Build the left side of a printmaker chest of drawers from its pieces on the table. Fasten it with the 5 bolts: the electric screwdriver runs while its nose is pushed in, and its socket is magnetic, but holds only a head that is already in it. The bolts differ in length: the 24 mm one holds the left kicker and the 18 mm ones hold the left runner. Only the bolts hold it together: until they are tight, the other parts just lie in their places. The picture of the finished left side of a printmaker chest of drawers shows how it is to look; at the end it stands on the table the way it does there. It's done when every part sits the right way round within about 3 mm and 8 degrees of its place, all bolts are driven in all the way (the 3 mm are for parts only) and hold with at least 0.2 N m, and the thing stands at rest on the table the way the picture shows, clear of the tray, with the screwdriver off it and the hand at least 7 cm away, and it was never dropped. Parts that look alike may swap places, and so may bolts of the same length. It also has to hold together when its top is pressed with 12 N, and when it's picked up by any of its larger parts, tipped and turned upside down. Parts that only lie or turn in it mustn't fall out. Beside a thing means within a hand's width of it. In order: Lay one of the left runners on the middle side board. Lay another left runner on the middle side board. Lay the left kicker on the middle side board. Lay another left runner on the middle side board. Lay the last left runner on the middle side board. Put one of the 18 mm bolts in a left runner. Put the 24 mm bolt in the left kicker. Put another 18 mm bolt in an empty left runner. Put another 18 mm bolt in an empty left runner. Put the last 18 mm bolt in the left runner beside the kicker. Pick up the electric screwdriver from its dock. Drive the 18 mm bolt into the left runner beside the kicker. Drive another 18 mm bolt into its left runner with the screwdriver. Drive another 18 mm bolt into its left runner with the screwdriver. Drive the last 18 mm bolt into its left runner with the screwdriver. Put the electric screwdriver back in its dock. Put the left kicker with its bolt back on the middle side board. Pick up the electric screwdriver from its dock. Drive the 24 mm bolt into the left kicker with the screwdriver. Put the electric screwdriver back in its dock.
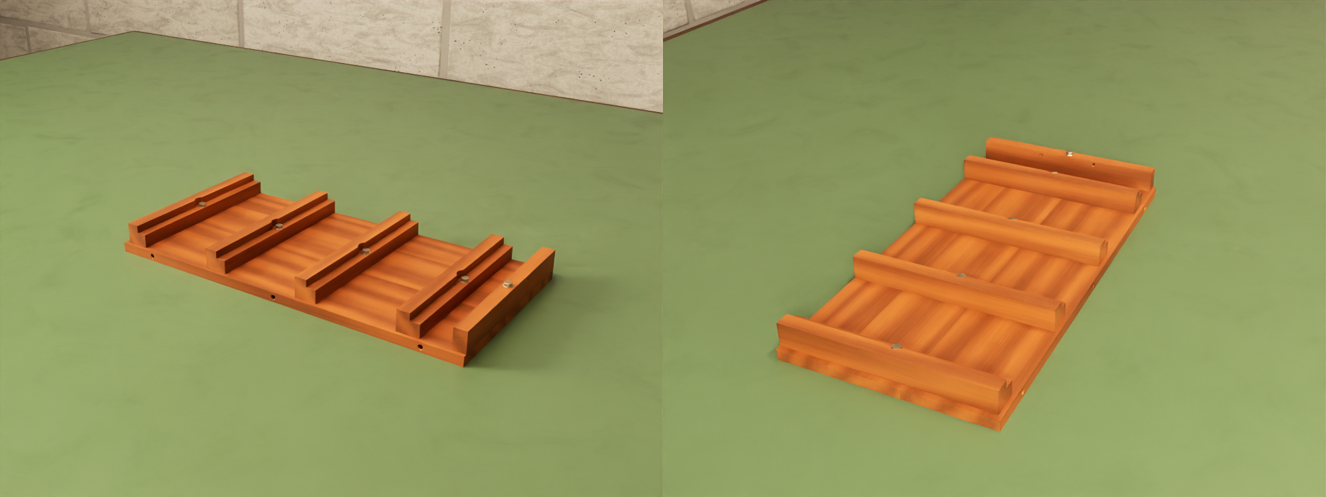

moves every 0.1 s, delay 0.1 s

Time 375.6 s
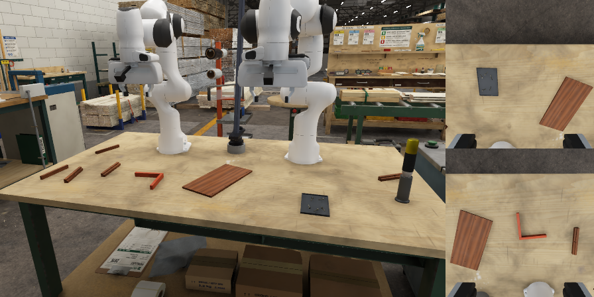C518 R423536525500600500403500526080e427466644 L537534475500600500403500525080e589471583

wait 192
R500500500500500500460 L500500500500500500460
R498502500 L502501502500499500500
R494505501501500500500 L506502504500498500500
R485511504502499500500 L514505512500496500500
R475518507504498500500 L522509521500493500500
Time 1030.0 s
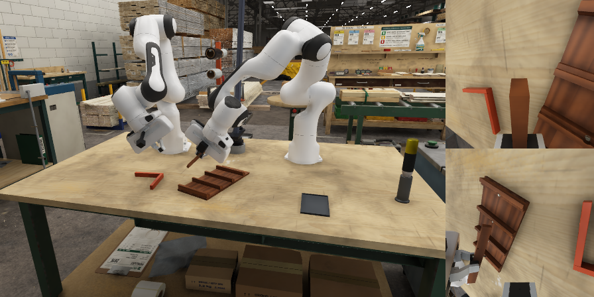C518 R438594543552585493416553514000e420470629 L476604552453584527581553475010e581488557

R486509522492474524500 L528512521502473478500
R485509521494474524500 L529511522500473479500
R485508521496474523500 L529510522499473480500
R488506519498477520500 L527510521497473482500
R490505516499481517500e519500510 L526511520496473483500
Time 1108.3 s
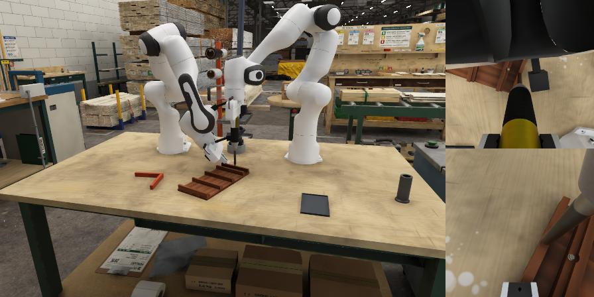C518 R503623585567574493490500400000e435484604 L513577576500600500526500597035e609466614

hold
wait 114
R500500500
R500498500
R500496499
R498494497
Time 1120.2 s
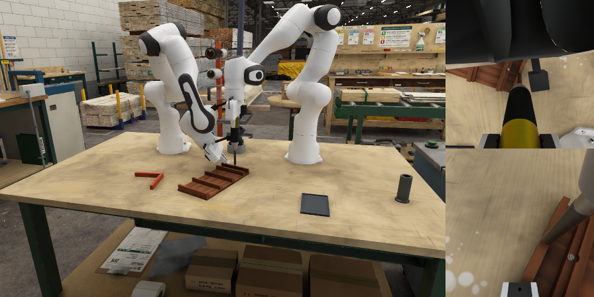C518 R503622585567574493490500400000e435483605 L513577576500600500526500597035e609466614

R495495493
R492497489
R490499485
R489501485
R491502487e491504494
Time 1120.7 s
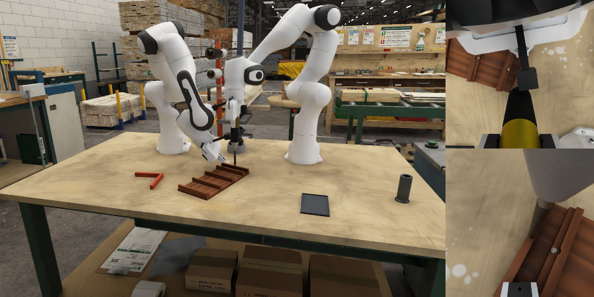C518 R500621580567574493490500400000e433482606 L513577576500600500526500597035e609466614

R494503491
R497504495
R499504499
R500503500
R500502500
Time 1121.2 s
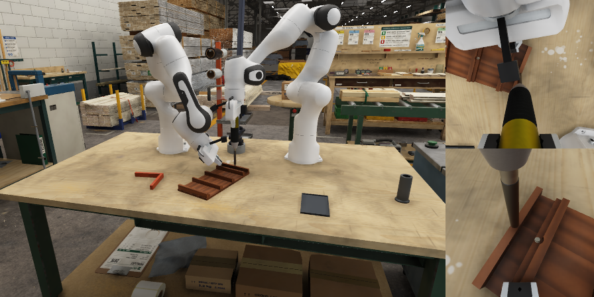C518 R497622576567574493490500400000e430484603 L513577576500600500526500597035e609466614

hold
R500501501
R500501501
R500502501
R500503500
R500504500
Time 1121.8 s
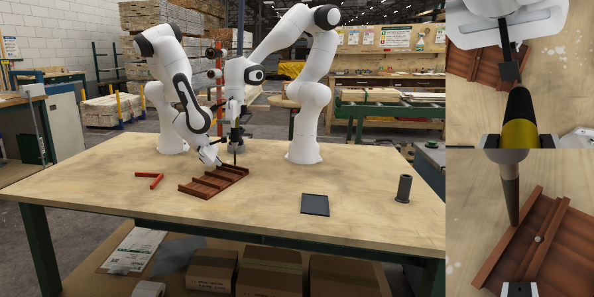C518 R497623576567574493490499400000e430484603 L513577576500600500526500597035e609466614

hold
hold
R499504500
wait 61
L500502500
L500503500
L500504500
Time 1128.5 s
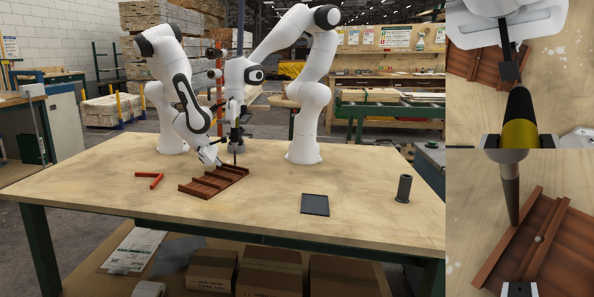C518 R497623576567574493490499400000e430484602 L513577576500600500526500597035e609466613

L500504500
hold
L500504500
hold
hold
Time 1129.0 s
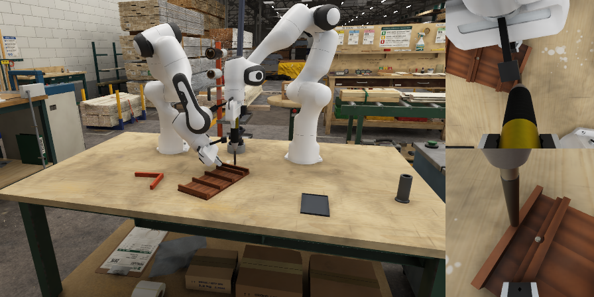C518 R497623576567574493490499400000e430484602 L513578576500600500526500597035e608466613

L500504500
hold
hold
hold
hold
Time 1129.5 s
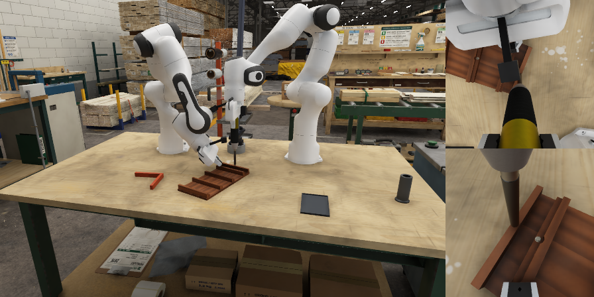C518 R497623576567574493490499400000e430484602 L513578576500600500526500597035e608466613

L501504500
hold
hold
L500504500
hold
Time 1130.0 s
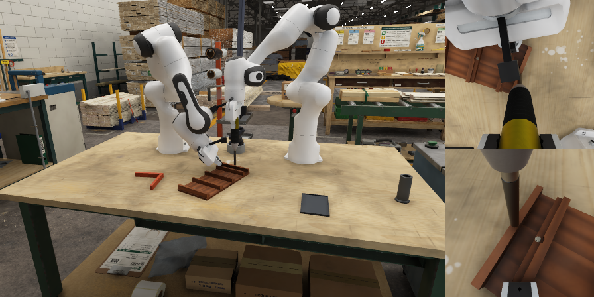C518 R497623576567574493490499400000e430484602 L513578576500600500526500597035e608466613

L500505500
hold
hold
L501504500
hold
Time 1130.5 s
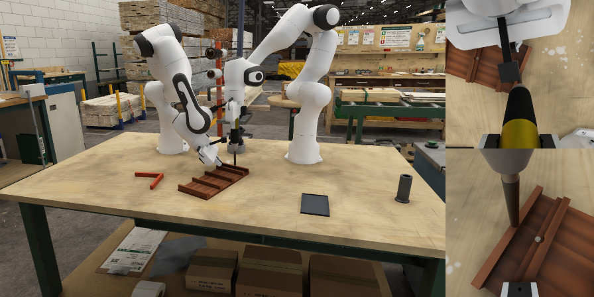C518 R497623576567574493490499400000e430484602 L513578576500600500526500597035e608466613

hold
L500504500
hold
L500505500
hold
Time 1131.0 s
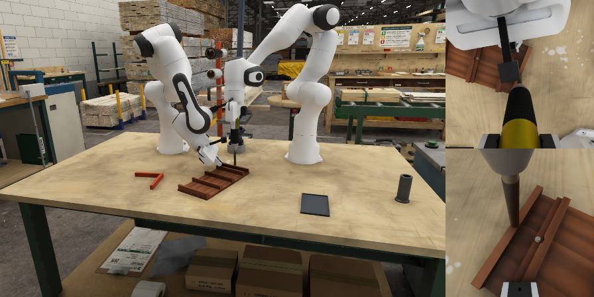C518 R497623576567574493490499400000e430484602 L513579576500600500526500597035e608466613

L501504500
hold
hold
hold
hold
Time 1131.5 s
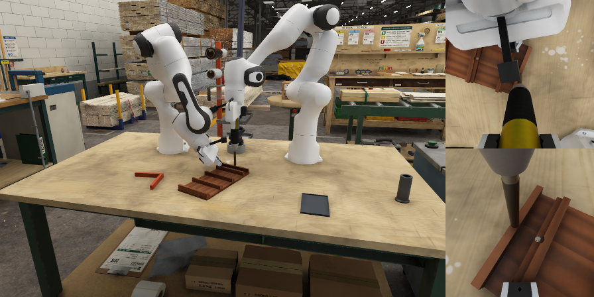C518 R497623576567574493490499400000e430484602 L513579576500600500526500597035e608466613

L500504500
hold
hold
L501505500
hold
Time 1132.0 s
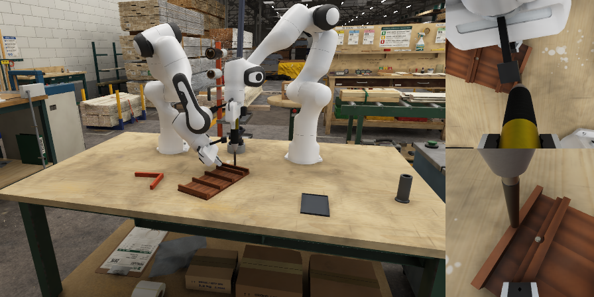C518 R497623576567574493490499400000e430484602 L513579576500600500526500597035e608466613

hold
L500504500
hold
hold
L501504500
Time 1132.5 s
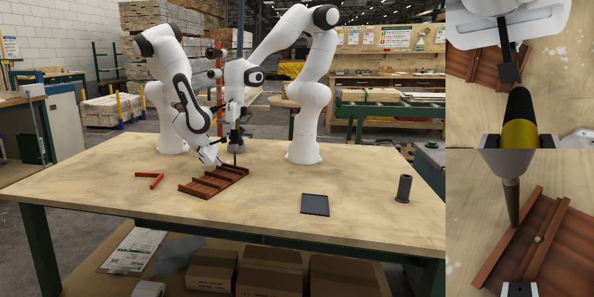C518 R497623576567574493490499400000e430484602 L513579576500600501526500597035e607466613

L501505500
hold
hold
hold
hold
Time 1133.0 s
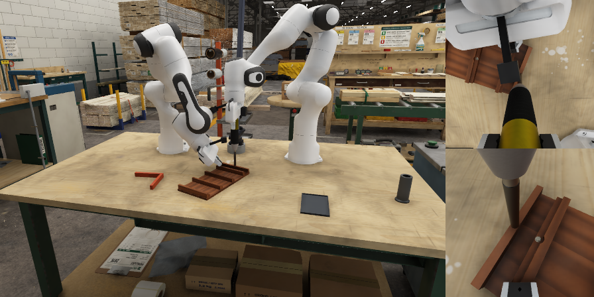C518 R497623576567574493490499400000e430484602 L513579576500600501526500597035e607466613

L500504500
hold
hold
hold
hold
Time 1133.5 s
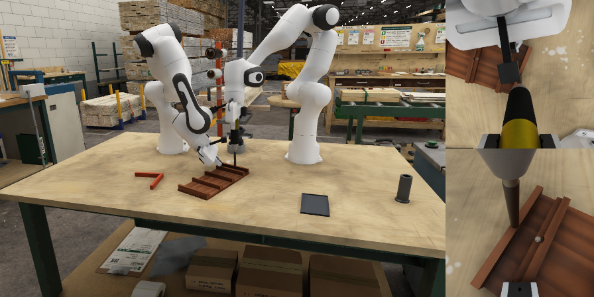C518 R497623576567574493490499400000e430484602 L513579576500600501526499597035e607466613

hold
hold
hold
hold
hold
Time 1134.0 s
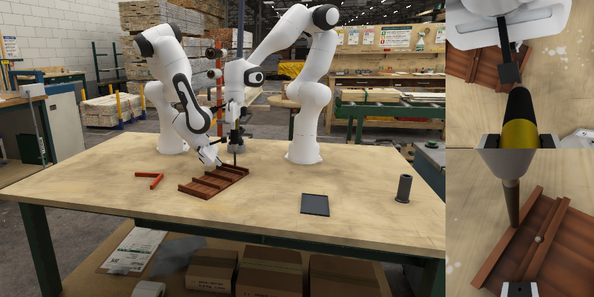C518 R497623576567574493490499400000e430484602 L513579576500600501526499597035e607466613

hold
hold
hold
Le492500513
hold
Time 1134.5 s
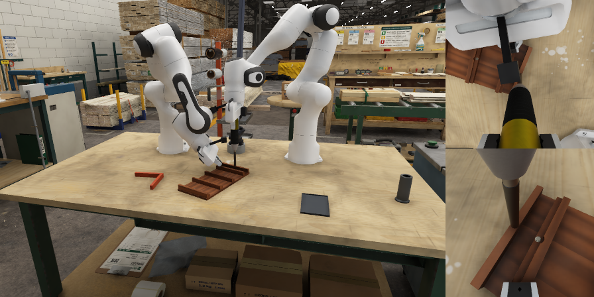C518 R497623576567574493490499400000e430484602 L513579576500600501526499597035e606466615

hold
L501504500
hold
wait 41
L500502500
L500501500
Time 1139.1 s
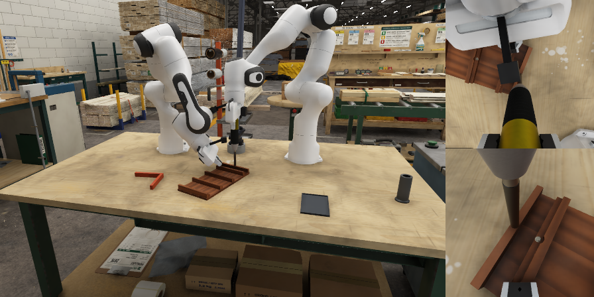C518 R497623576567574493490499400000e430484602 L513579576500600501526499597035e606466616

L500501500
hold
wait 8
L501500500
L501497500
L501491500
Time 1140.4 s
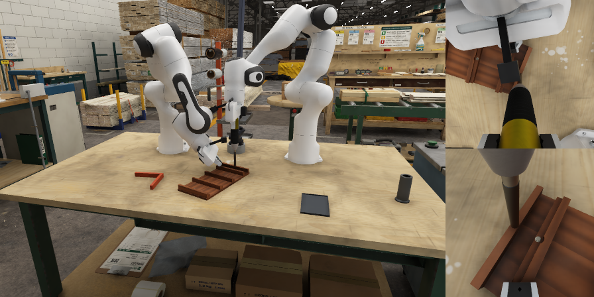C518 R497623576567574493490499400000e430484602 L513579576500600501526500597035e607466617

L500485500
L500478498
L501476494
L505479482500501500500
L508485470500502500500
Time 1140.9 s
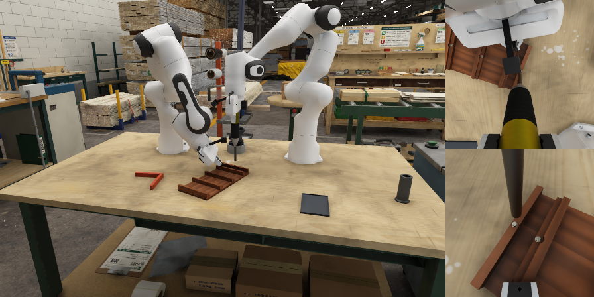C518 R497623576567574493490499400000e430484602 L514570574499600500526500596035e612467620

R500502500 L512490460501503500500
R500500500 L516493453500503500500
R500493500 L521494450500503500500
R500486501 L524494452
R499479499 L525494453499502500500
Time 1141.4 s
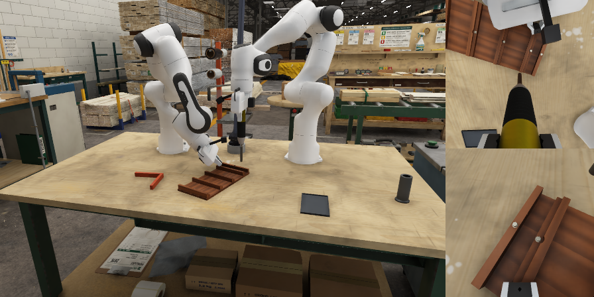C518 R497621576567574493490500400000e430482606 L522566551500600501532499595035e610467616

R497477497500500501540e498483526 L527495454499502500500
R489476491501500505500 L532495457499502500500
R481478486501501508500 L537493460499502500500
R471479480501501511500 L538492464500502500500
R462479477502502513500 L538494467500502499500
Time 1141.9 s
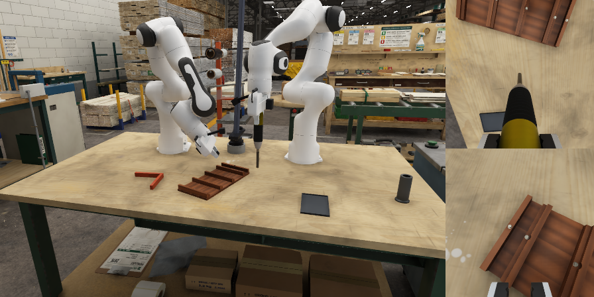C518 R491609572561579493489500401034e432472623 L539563528499600501536500593035e610466613

R456480477502502515500 L539496469499502499500
R455481478501502515500 L542496471499502500500
R456481480501502515500 L546496475500502500500
R456481481501502515500 L549496479500502500500
R459483484501502514500 L550496482
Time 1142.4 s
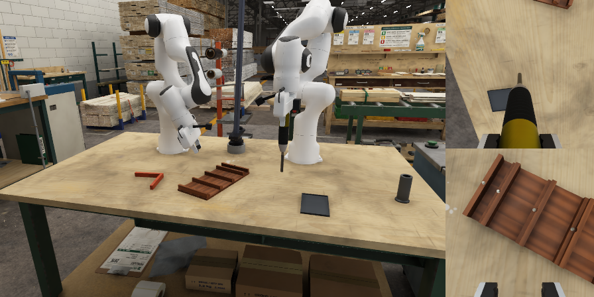C518 R468599561538593495485501401040e438468641 L561561513500600501540499591035e613467612

R464484487501502513500 L551496483499502500500
R475488492500501510500 L552495487
R485492495500501506500 L551493491500502499500
R493497499500501503500 L552492493500502499500
L553492495500502500500
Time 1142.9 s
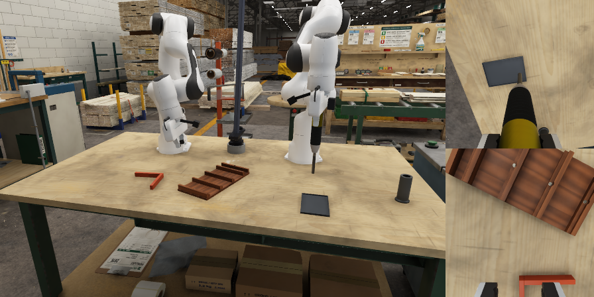C518 R454593556522598496483500401040e441467646 L586559506499600500544500590035e616467615

R500500500 L553492498500502500500
L552492503500503499500
L552492505500503499500
L552491505500503500500
L552492506500503500500
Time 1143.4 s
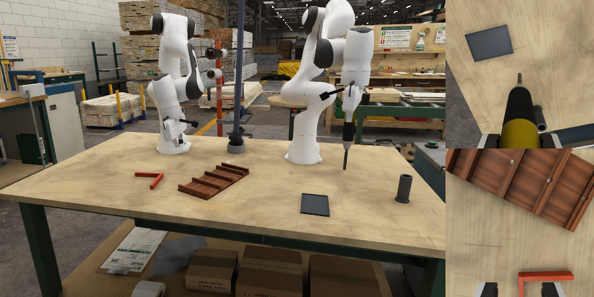C518 R454592556521598496482500402040e441467647 L616555506500600501549500587035e621469621

L552492506500503500500
L552493504500503500500
L554493500500504499500
L553493492500504499500
L550493485500503499500
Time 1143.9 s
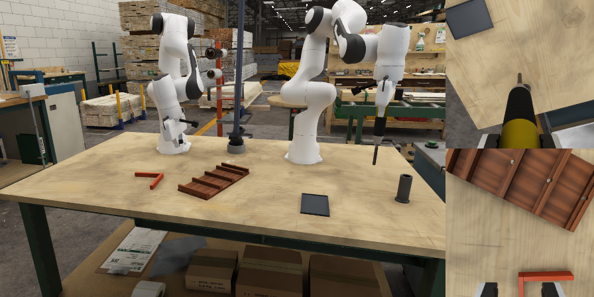C518 R454592556521598496482500402040e441467647 L645552507499600501555500583035e622469619

L544496481500502499500
L538500481499502499500
L526506486
L514509491500501499500
L504509495
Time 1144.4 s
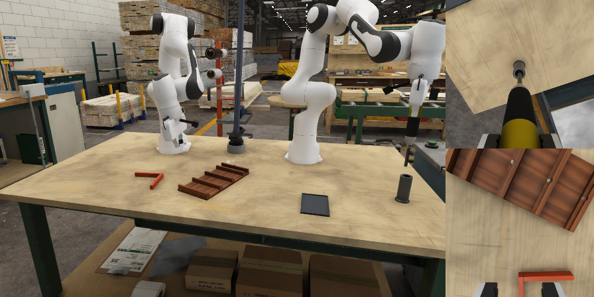C518 R454592556520598496483500402040e441467647 L664552500500600500558500581035e619468606

L500507497
L499503499
hold
hold
hold
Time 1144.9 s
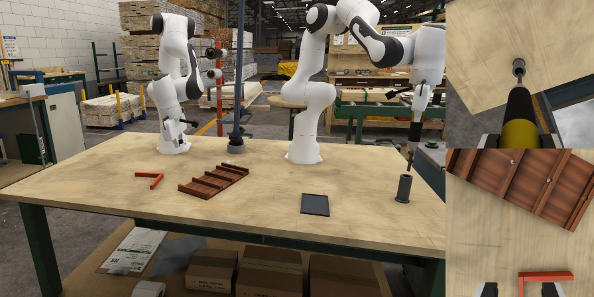C518 R454592556520598496482500402040e441467647 L665556498500600501559499581035e617468602

hold
L500499500
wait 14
L500500500
L499503500
L499509500
L498514501500500501500
L498521501
L498526501
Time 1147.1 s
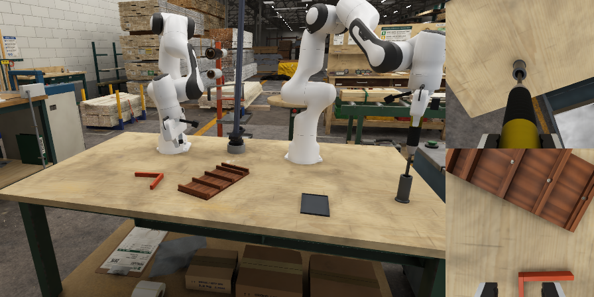C518 R454592556520598496482500402040e441467647 L664560498499600501559500581035e616468600

L498528500
L500527499
L501525499
L501523499
L501518500
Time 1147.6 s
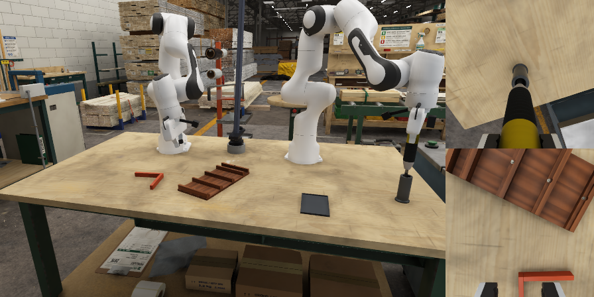C518 R454592556520598496482500402040e441467647 L664576498499600500559500581035e609469587

L501512500
L501507500
L500506500e493503491
L500505500
L500504500
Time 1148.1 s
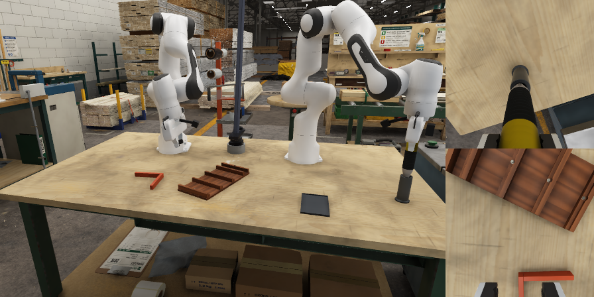C518 R454592556520598496482500402040e441467647 L664582498499600501559500581035e606471582

L500503500
L499502500
L499501500
L500501499
L500502500
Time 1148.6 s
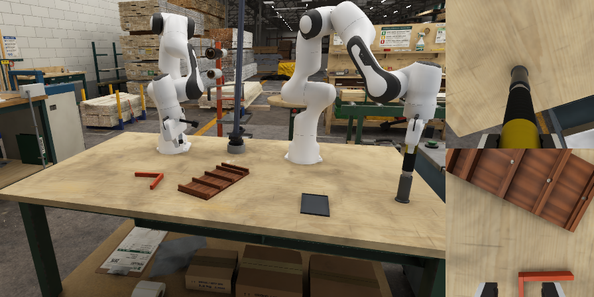C518 R454592556520598496482500402040e441467647 L664583498500600501559499581035e605471581

L499502500500500500525
hold
L500502500
hold
hold
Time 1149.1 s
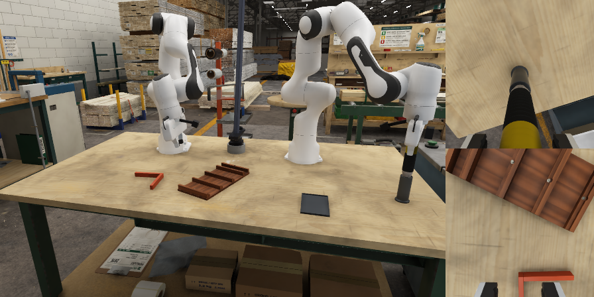C518 R454592556520598496482500402040e441467647 L664584498500600501559499581060e604471580

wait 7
L500497500
L500492500
L500483500
L500475500
L500469500
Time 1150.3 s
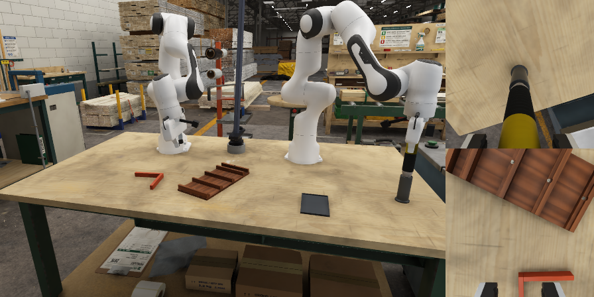C518 R454592556521598496483500402040e441467646 L664579498500600501559499581060e608469586

L501468500
L500469500
L499473501
L500480501
L500489501
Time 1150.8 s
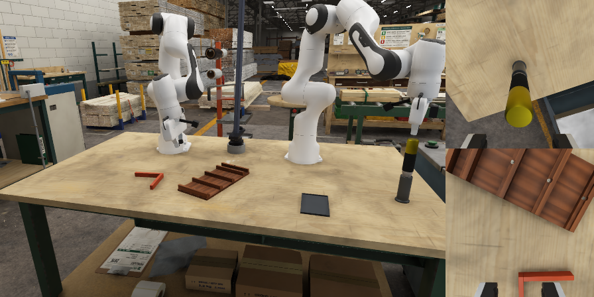C518 R454592556521598496482500402040e441467646 L664564498500600501558499581060e616468598

L500496500
hold
L500500500
hold
hold
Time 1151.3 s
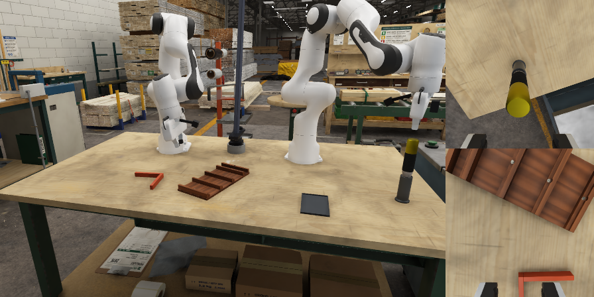C518 R454592556521598496483500402040e441467647 L664561499500600501559499581060e617468600

hold
hold
hold
hold
hold
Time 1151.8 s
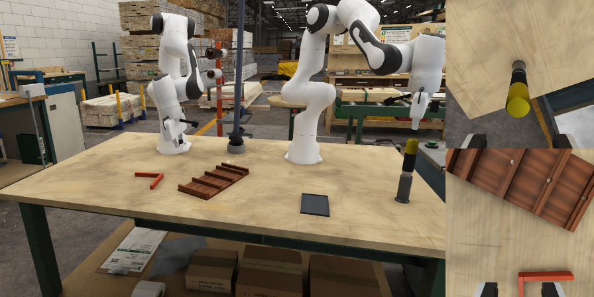C518 R454592556520598496482500402040e441467647 L664561499500600501559499581060e617468600

hold
hold
hold
hold
hold
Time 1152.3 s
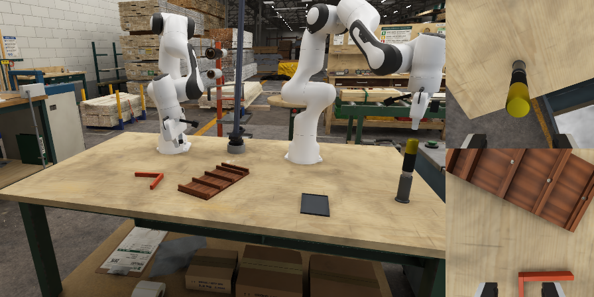C518 R454592556520598496482500402040e441467647 L664561499500600501559499581060e617468600

done
